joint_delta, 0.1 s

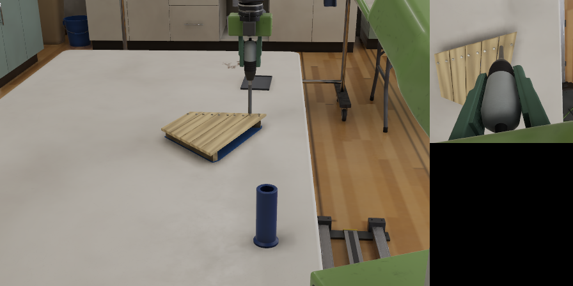R joints -1 51 73 0 56 -156, 1031 16 936, 0 0 -100, -40 -92 0, 32. Torso joints 620. Base. Camera -443 530 1381, 89 -25 -39, -28 -96 -2

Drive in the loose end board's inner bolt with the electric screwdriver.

R500503501500497501491
